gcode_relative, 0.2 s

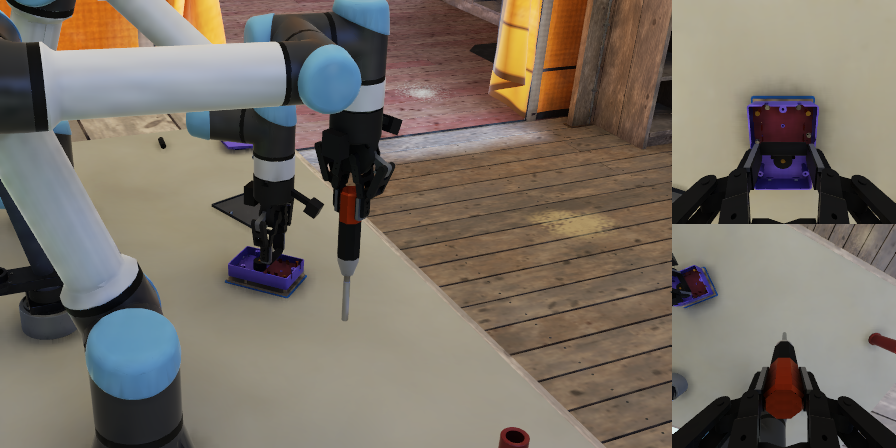R 412 -316 317, 0 1 -100, 42 -91 0, 32. L 412 3 77, -1 0 -100, -72 -69 1, 49. Camera -116 -1371 876, 39 80 -45, 91 -41 4

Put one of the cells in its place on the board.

T1 G91 G1 X0.0 Y0.0 Z0.0 A0.0 B0.0 C0.0 S22.7
T2 G91 G1 X-0.8 Y0.3 Z-5.5 A0.3 B0.0 C0.0 S43.1
